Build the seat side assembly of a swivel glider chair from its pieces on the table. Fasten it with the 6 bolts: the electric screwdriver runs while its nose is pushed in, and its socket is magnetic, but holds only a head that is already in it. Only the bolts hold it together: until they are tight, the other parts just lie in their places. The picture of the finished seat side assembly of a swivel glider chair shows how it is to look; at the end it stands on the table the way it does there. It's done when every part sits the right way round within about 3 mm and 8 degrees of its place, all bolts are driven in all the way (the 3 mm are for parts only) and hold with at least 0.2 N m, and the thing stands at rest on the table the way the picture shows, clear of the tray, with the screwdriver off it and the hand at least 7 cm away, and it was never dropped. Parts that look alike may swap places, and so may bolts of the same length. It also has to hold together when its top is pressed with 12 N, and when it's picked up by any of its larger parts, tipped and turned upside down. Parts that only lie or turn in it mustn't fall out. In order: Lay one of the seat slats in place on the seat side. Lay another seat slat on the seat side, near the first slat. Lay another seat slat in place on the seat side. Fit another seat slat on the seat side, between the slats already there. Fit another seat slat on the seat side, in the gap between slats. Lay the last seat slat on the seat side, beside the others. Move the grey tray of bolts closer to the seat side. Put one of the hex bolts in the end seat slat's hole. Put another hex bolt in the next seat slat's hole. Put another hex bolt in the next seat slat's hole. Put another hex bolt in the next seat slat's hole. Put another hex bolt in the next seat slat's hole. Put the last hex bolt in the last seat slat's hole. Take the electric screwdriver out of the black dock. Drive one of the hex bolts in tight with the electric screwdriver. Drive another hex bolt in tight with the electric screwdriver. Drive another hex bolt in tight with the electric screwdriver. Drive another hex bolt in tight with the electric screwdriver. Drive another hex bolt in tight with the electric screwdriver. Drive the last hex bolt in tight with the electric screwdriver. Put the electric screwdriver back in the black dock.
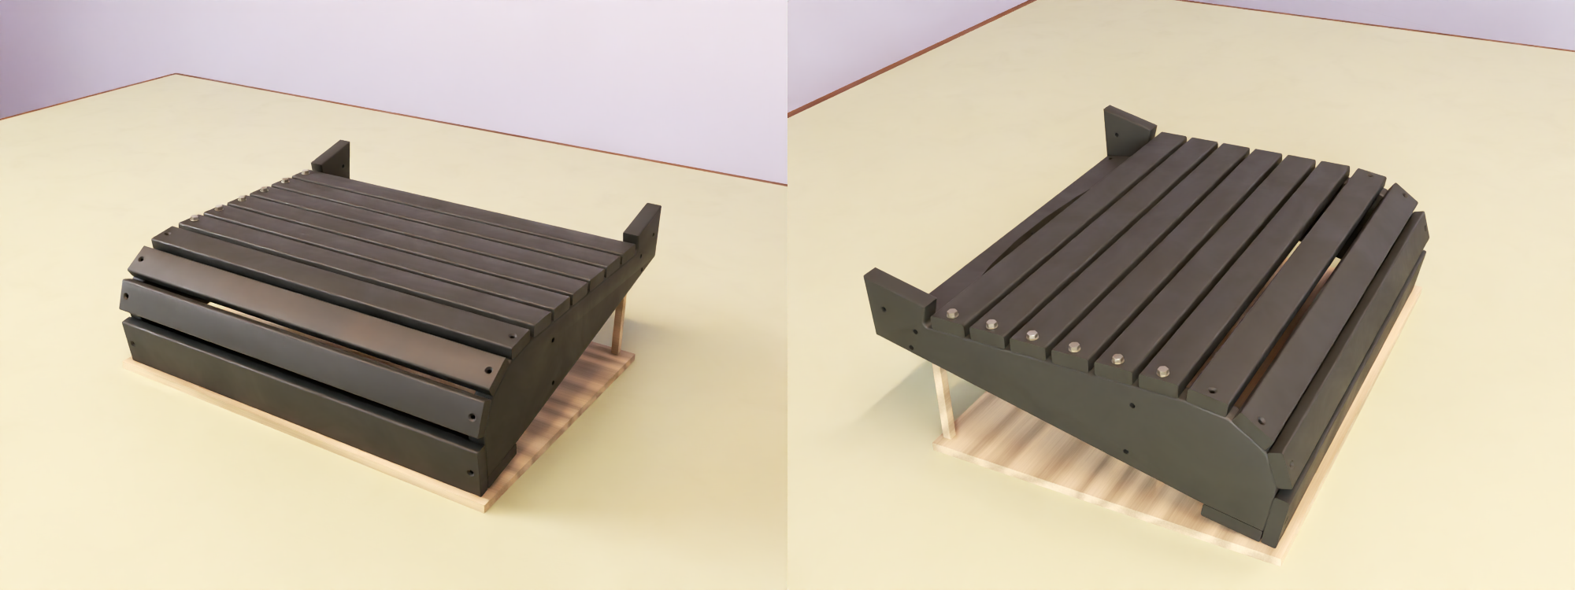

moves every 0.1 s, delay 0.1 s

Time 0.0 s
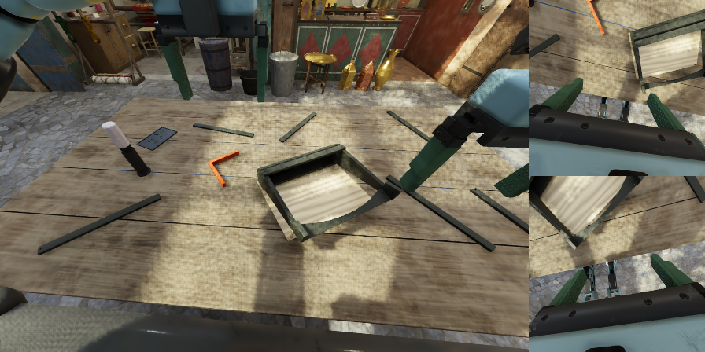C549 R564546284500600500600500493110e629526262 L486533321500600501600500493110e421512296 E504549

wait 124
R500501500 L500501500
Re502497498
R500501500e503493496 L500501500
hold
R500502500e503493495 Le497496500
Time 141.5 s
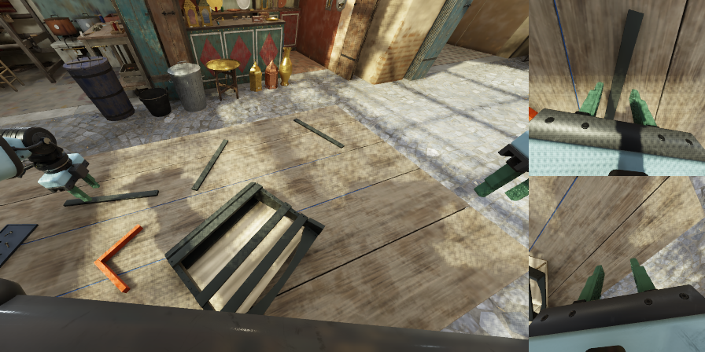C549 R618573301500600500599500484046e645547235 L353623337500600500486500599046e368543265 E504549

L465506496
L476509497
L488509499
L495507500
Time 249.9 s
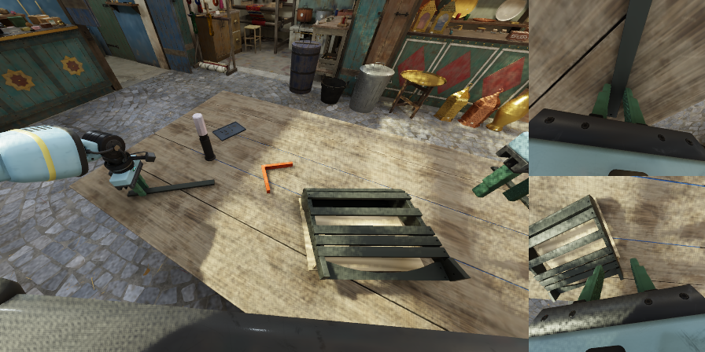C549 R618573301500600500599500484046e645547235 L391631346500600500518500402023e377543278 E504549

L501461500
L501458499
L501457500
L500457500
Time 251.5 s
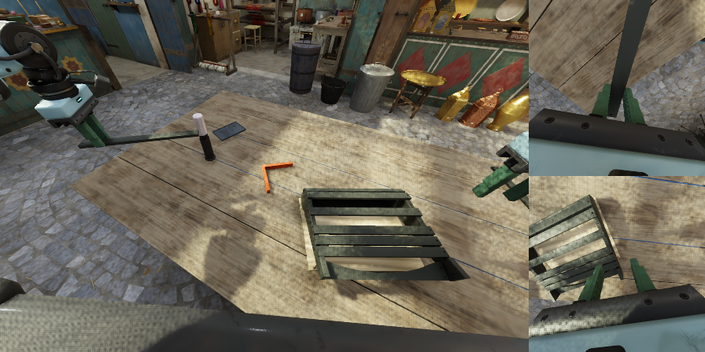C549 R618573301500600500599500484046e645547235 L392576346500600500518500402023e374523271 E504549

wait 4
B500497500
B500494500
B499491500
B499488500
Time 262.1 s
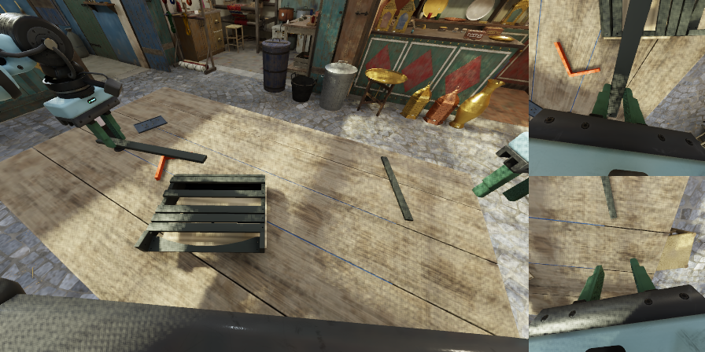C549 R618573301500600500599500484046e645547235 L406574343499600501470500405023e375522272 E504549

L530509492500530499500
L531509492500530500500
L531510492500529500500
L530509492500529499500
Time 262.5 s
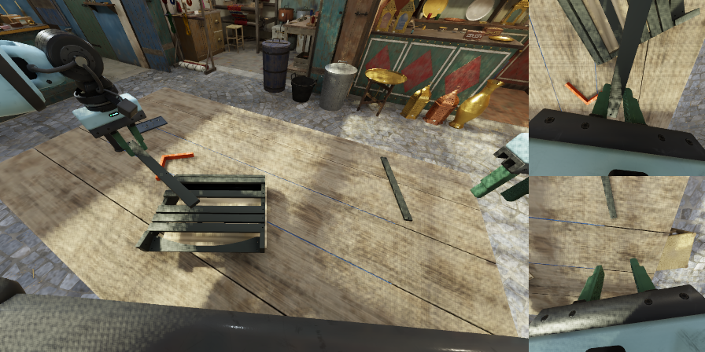C549 R618574301500600500599500484046e645548235 L419579339500600501431500427023e377522274 E504549

L530509491499530499500
L530508492499530500500
L531508492500529500500e511498510
L531508492500529499500
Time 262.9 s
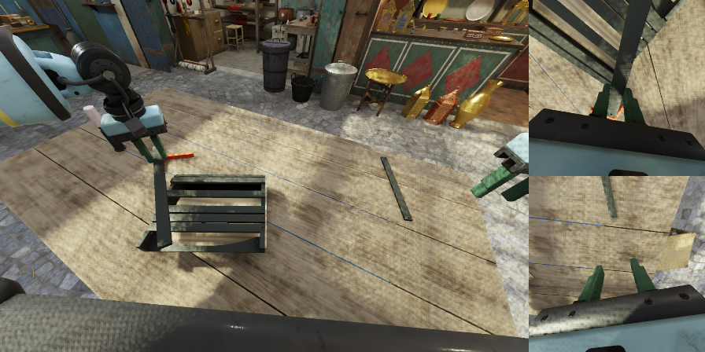C549 R618574301500600500599500484046e645547235 L432582336500600500407500464023e380524278 E504549

L531508491500530499500
L531508492500530500500
L531510492499530500500
L530509492499529499500
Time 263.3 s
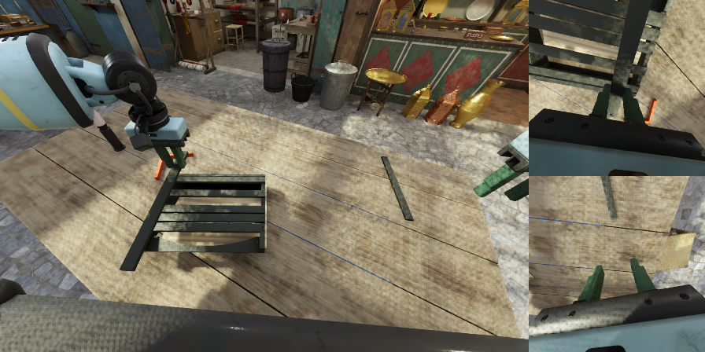C549 R618573301500600500599500484046e645547235 L445585332500600500400500509023e385523282 E504549

L530509491500529499500e515500512
L530509491500530500500
L531509492500530500500
L531511491499530500500
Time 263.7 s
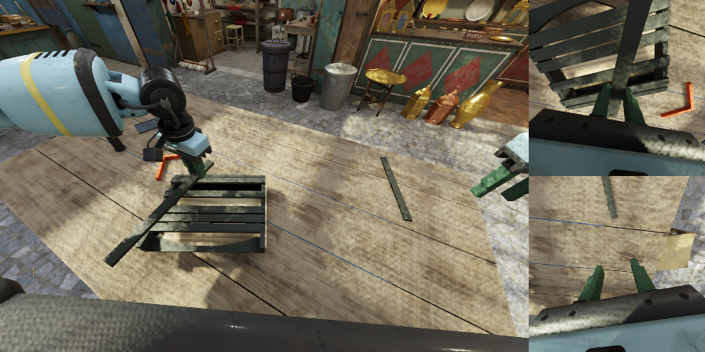C549 R618574302500600500599500484046e645548235 L459590329500600500414500551023e392524289 E504549

L531509492500529500500
L531509492500529500500
L531508492500530499500e523502512
Re500502501 L531508492500530499500
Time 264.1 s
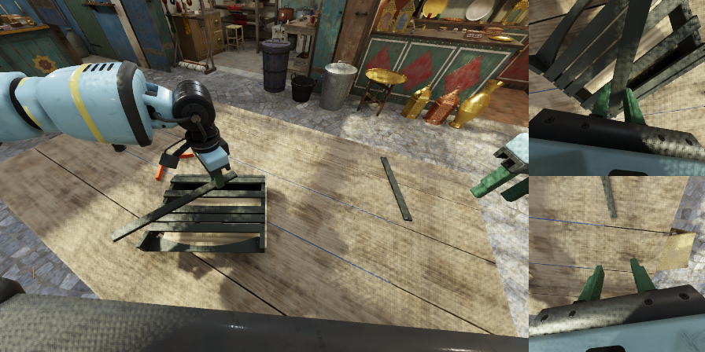C549 R618574301500600500599500484046e645548235 L472595326500600500444500583023e401527294 E504549

L530509492500529500500
L528511491500528500500e524505511
L525509494500525500500
L520513495500519500500
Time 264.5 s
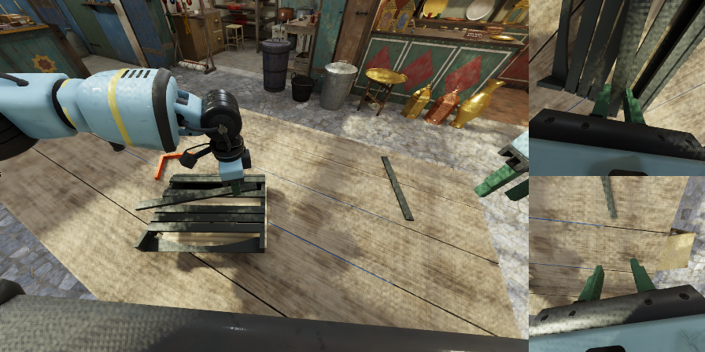C549 R618573301500600500599500484046e645547235 L484597321501600500484500599023e410527298 E504549

L514511497500512500500
L506510498500506500500
L502506499
L500503500500501500500
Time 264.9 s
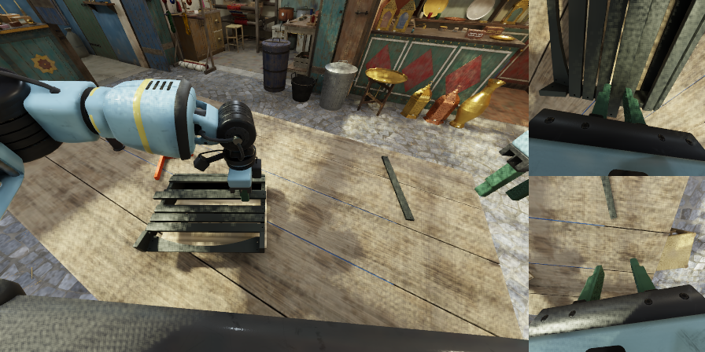C549 R618572301500600500599500484046e645547235 L490601320501600500501500600023e416530301 E504549

hold
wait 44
L500500500500500501500
L499501500
L499501501
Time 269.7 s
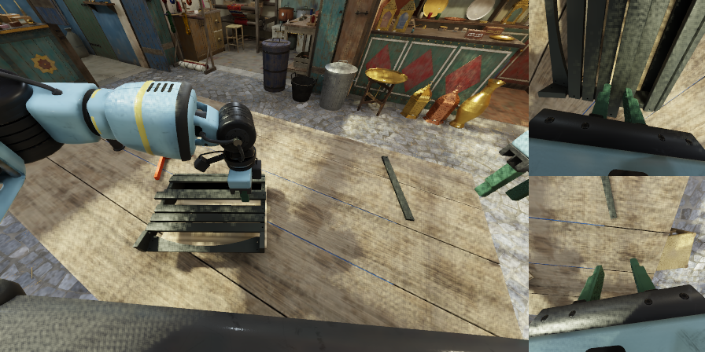C549 R618572301500600500599500484046e645547235 L490602320500600500501500600023e416530301 E504549

L499502501499500501500
L499503501
L499506501500500500500
L499508501500500499500
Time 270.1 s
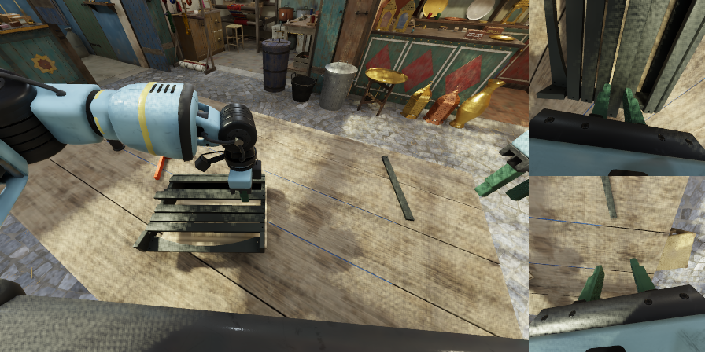C549 R618572301500600500599500484046e645547235 L489603321499600499501501600023e417531301 E504549

L499509500500500498500
L500509500
L500507500500500499500
L500504500500500499500
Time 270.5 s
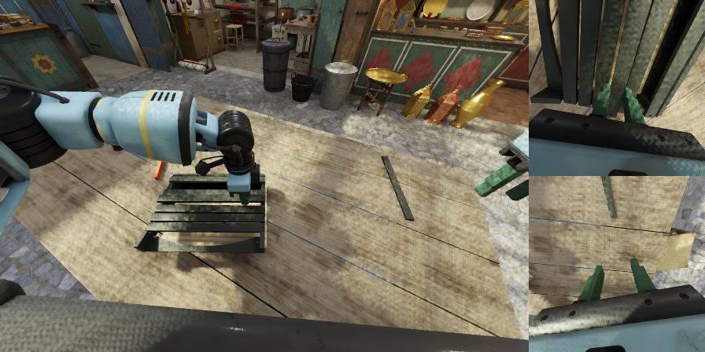C549 R618572301500600500599500484046e645547235 L489606321502600499501501600023e416533301 E504549

L500501500500499499500
L500501499
hold
L500500500500500499500
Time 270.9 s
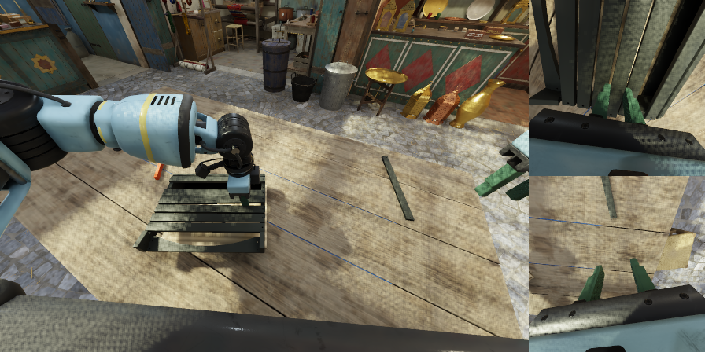C549 R618572301500600500599500484046e645547235 L489607321503600499501501600023e415534301 E504549

L500500500
hold
hold
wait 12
L500501500500500500515
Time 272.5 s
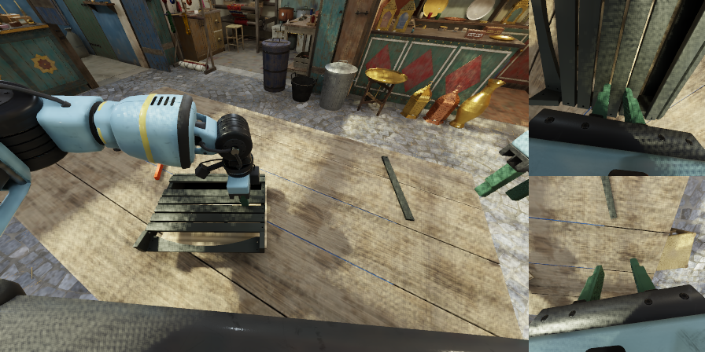C549 R618572301500600500599500484046e645547235 L489608321503600499501501600023e415534301 E504549

L500501500500500500506
hold
hold
hold
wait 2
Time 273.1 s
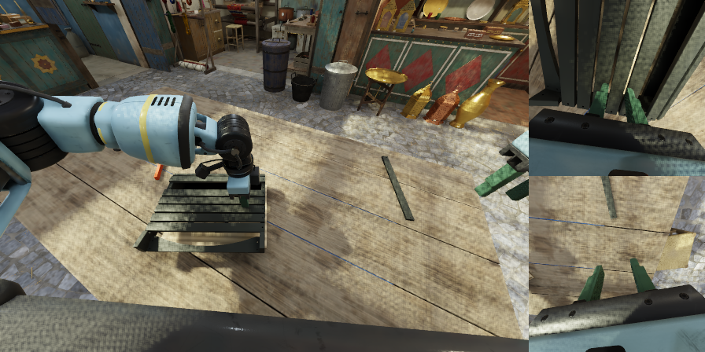C549 R618572301500600500599500484046e645547235 L489608321503600499501501600029e415534301 E504549

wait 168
R500503502 L500497500
R501508505 L500493500
R503517510 L498486500
R504527515 L494480500
R505535520 L485477499
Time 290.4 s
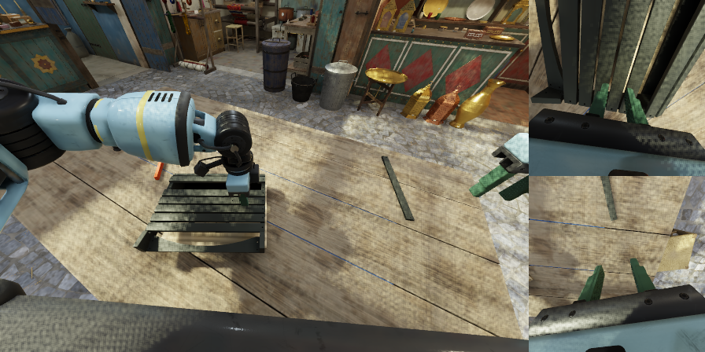C549 R618576303500600500599500484046e644548236 L488605321503600499501501600029e414533301 E504549

R505539523 L474478499500500500517
R505541525e493511512 L464481498e468487485
R505542525 L456484498500500501500
R505542525 L453486498
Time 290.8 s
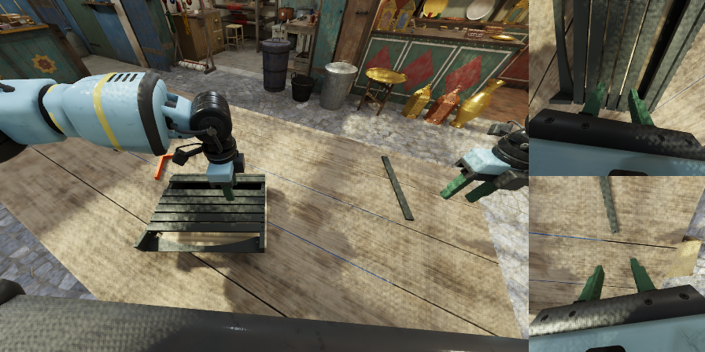C549 R620593313500600499599500484046e642554241 L478596320503600499501501600046e404529296 E504549

R505544525 L453489497
R505542525 L454486498
R505542524 L453486497500500501500
R504539520 L452487497e468498471
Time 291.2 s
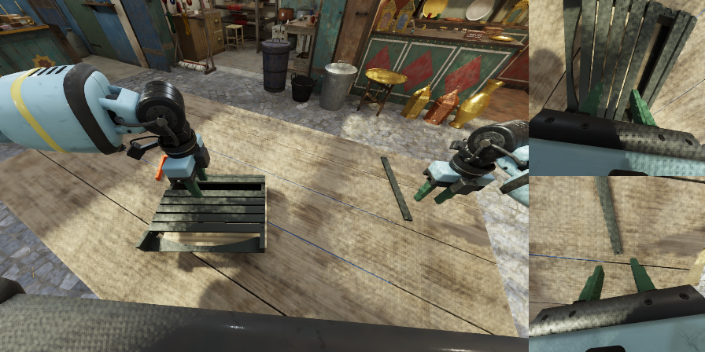C549 R623612324500600499599500484046e637562248 L458591320503600500501500600046e388528286 E504549

R503534515 L453487498
R503524509 L453486498500500501500
R501517504 L453487497
R500506502501501500500 L453485498
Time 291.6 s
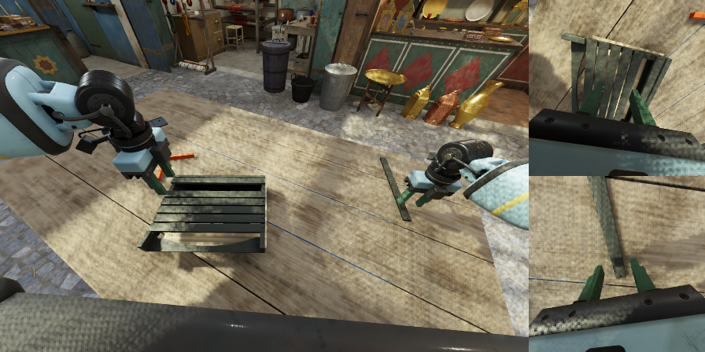C549 R624628330500600499599500484046e632568254 L438587319502600500501500600046e375530274 E504549

R500502500 L452486498
L452487498500500501500
L454487498
L457487498
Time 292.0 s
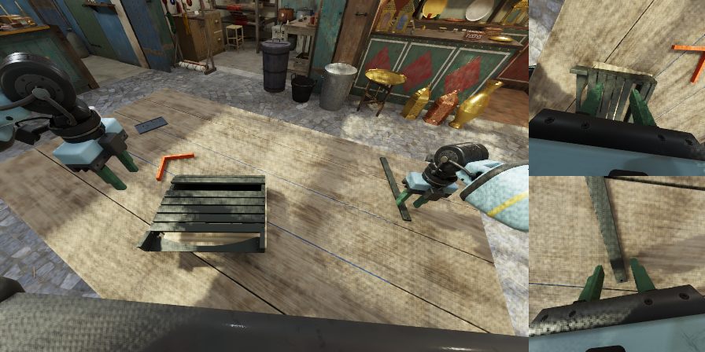C549 R624630331500600500599500483046e632569255 L418581318501600500501500600046e366532261 E504549

L461488498
L470491498500499501500
L481494499
L490497500500500501500
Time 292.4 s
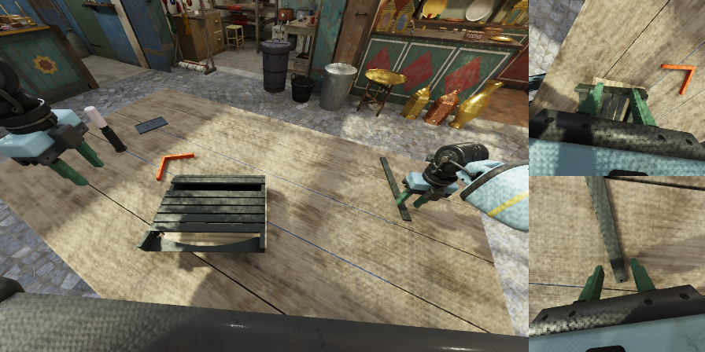C549 R624630331500600500599500483046e632569255 L401576317501600500501500600046e361534252 E504549

hold
hold
hold
hold
L500500500
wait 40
R500501500500500500494
R500503502
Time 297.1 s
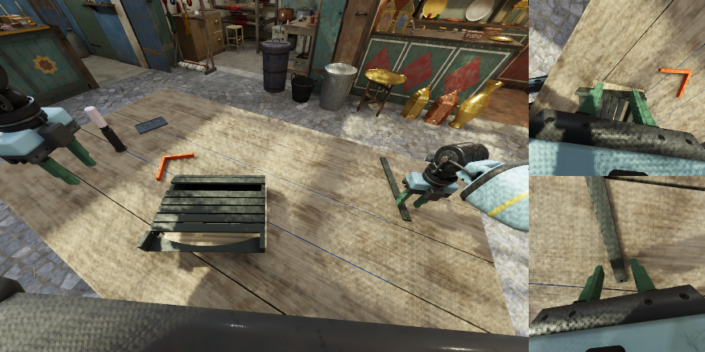C549 R624630331500600500599500483046e632569255 L399575317500600500501500600046e361534251 E504549

R500505504
R500507504
R500509502
R501510501
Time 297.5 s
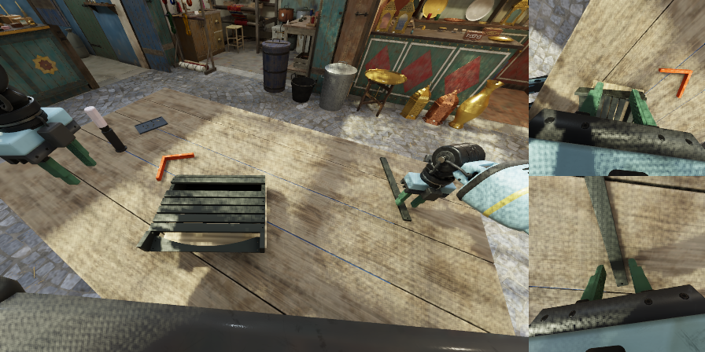C549 R624631332500600500599500483040e631569256 L399575317500600500501500600046e361534251 E504549

R501510500
R500508500
R500505500
R500502500
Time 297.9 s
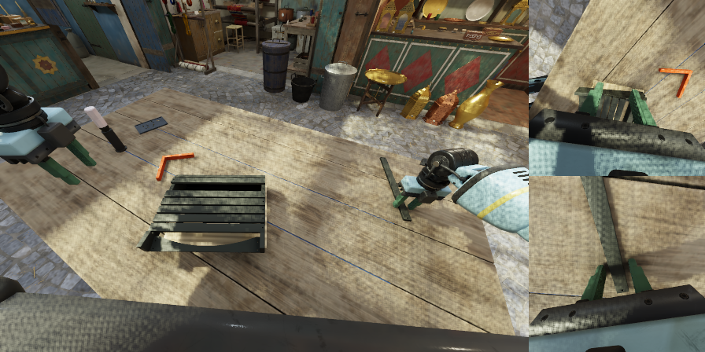C549 R624636332500600500599500483040e630571256 L399575317500600500501500600046e361534251 E504549

hold
R500500500500500500460
hold
R500500500
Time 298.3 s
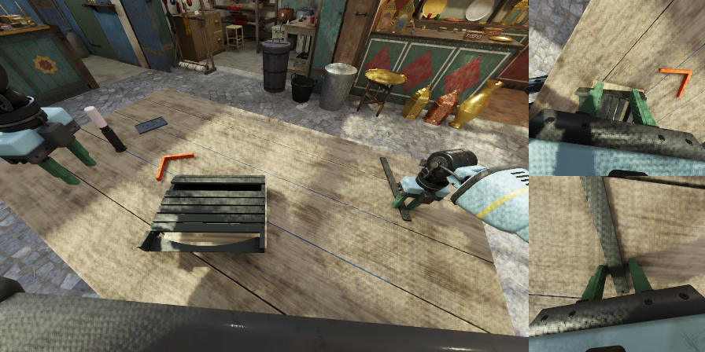C549 R624636332500600500599500483038e630571256 L399575317500600500501500600046e361534251 E504549

hold
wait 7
R500498500
R500494500
R499487499
